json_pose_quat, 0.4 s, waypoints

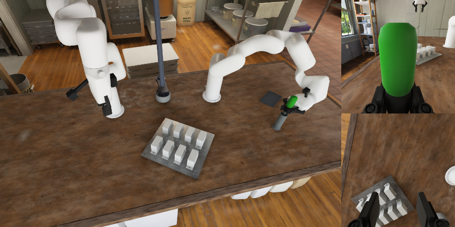R 421 -298 1133, 2 -9 -100, -94 -34 1, 55. L 410 600 915, 25 -97 0, -97 -25 0, 28. Camera 989 -172 1624, -68 16 -71, 22 98 0
{"right": {"position": [0.421, -0.298, 1.133], "rotation": [0.031, 0.818, -0.573, 0.035], "gripper": 0.055}, "left": {"position": [0.410, 0.600, 0.915], "rotation": [0.432, 0.558, -0.432, 0.562], "gripper": 0.028}}

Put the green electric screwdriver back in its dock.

{"right": {"position": [0.421, -0.299, 1.133], "rotation": [0.034, 0.818, -0.572, 0.036]}, "left": {"position": [0.410, 0.600, 0.905], "rotation": [0.434, 0.554, -0.438, 0.559], "gripper": 0.000}}
